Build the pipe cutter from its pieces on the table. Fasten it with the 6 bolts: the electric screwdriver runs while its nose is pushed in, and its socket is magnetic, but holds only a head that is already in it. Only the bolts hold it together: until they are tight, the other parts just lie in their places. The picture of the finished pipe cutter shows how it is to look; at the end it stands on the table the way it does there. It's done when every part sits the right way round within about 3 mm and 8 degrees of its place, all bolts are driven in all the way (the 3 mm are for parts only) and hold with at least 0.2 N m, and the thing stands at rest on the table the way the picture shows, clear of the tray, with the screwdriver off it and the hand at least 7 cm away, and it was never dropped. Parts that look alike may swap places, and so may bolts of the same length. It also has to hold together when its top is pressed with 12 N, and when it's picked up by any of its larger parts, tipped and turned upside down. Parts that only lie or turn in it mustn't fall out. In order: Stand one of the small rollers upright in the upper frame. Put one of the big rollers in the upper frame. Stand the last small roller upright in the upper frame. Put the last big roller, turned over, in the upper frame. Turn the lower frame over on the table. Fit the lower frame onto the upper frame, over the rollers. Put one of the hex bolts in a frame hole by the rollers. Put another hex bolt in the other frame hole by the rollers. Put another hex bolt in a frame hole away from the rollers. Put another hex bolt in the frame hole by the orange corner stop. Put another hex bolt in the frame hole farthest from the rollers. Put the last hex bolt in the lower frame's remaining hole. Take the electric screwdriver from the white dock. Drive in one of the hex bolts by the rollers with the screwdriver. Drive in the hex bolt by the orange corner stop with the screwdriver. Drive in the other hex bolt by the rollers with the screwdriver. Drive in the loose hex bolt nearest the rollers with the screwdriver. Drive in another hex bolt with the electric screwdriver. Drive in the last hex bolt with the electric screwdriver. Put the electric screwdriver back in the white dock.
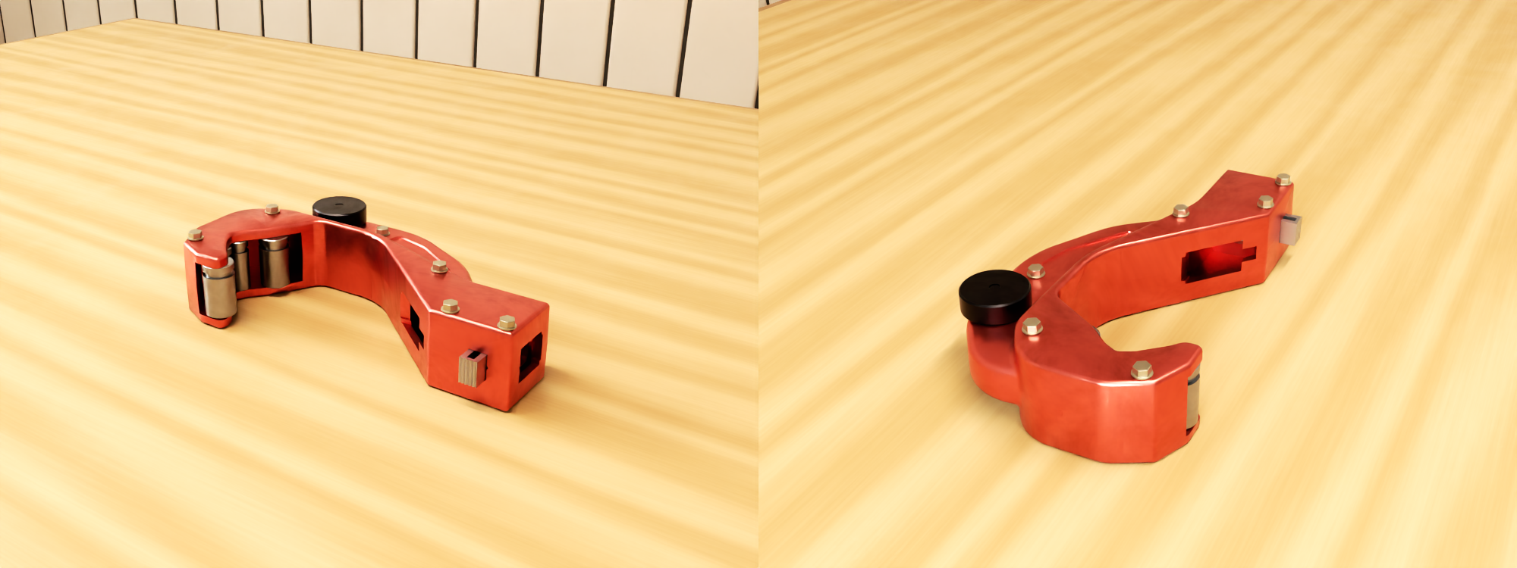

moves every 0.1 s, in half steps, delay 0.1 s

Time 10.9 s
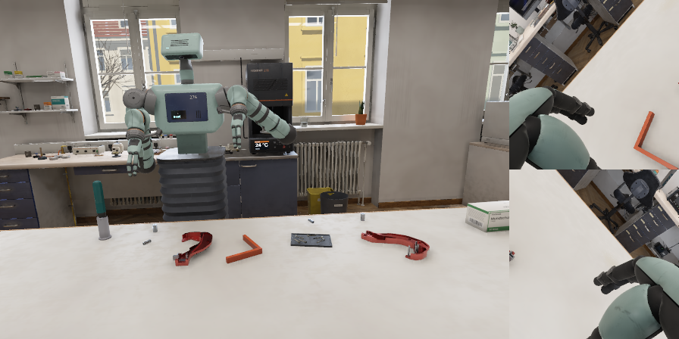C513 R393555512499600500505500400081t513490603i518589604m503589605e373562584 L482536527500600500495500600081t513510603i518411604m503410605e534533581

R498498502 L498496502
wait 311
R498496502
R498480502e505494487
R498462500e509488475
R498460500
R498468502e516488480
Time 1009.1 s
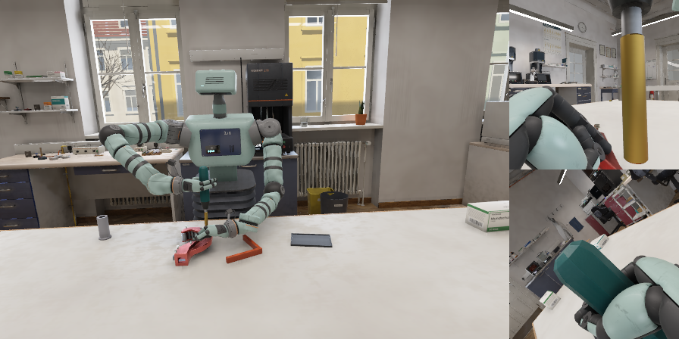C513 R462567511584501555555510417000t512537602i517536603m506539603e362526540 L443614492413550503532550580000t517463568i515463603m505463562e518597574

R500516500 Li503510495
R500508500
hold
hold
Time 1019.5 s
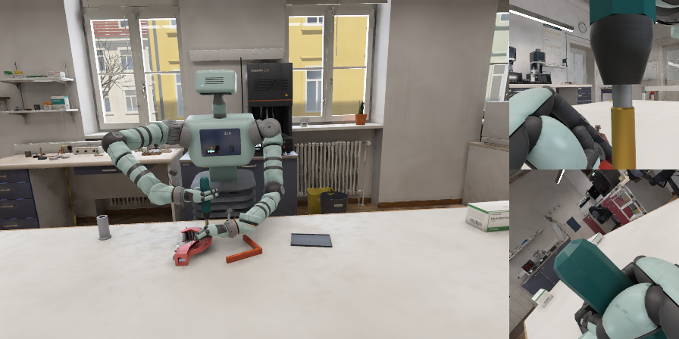C513 R462576510584503554554509416000t512537602i517536603m506539603e363532539 L443614492413550503532550580000t517463568i516468601m505463562e519597574

hold
Li501504497
Li501504498
Li501502498
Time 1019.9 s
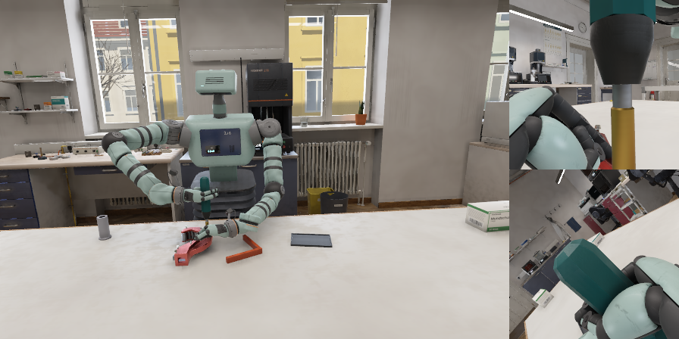C513 R462576510584503554554509416000t512537602i517536603m506539603e363532539 L443614492413550503532550580000t517463568i516469601m505463562e519597574

Li500501499
hold
Li500501500
Li500501500
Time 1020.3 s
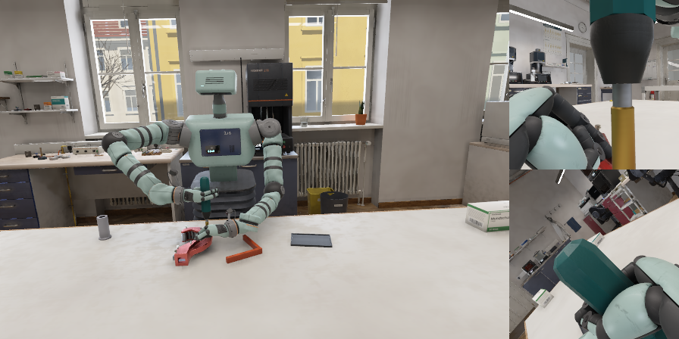C513 R462576510584503554554509416000t512537602i517536603m506539603e363532539 L444614492413550503532550580000t517463568i516469600m505463562e519597574

Li500502499
L500500502i500501499
R500502502502500500500
R500504502 Li499500500
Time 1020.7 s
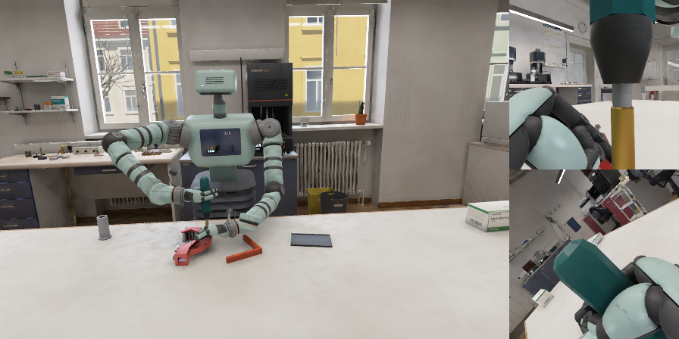C513 R462576510584503554554509416000t512537602i517536603m506539603e363532539 L443614492413550503532550580000t517463568i516468601m505463562e519597574

R500504502
R500506502
R500506502
R502506502
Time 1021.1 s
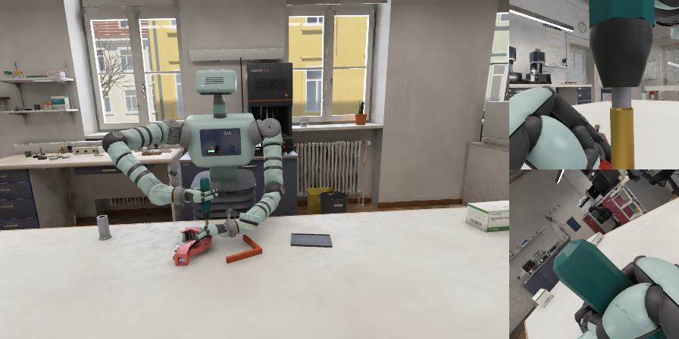C513 R462577511584503554554510416000t512537602i517536603m506539603e363533539 L443614492413550503532550580000t517463568i516468601m505463562e519597574

Li499500500
hold
Li499499500
R498504502
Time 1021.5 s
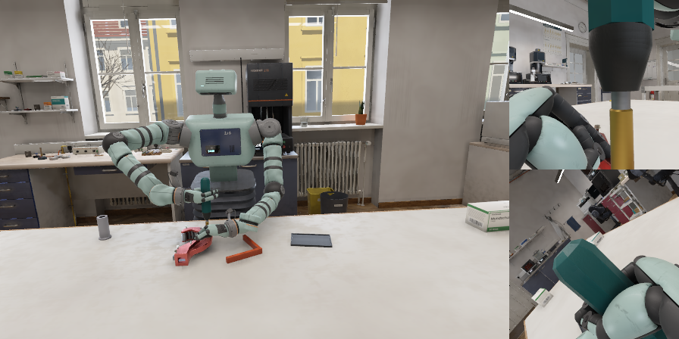C513 R462577511584503554554510416000t512537602i517536603m506539603e364533539 L443614492413550503532550580000t517463568i516468601m505463562e519597574

R498504502502500498500
hold
R500504502
hold
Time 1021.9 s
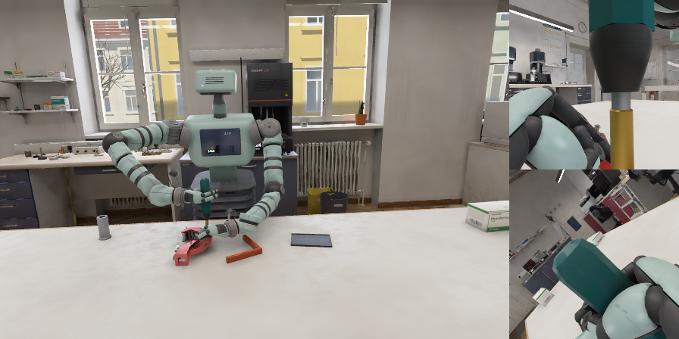C513 R462577511584502555554510417000t512537602i517536603m506539603e364533538 L443614492413550503532550580000t517463568i516468601m505463562e519597574

hold
Li499500500
hold
Li500501500
hold
hold
hold
hold
hold
Li499500500
Li499499500
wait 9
Li500501500
hold
hold
hold
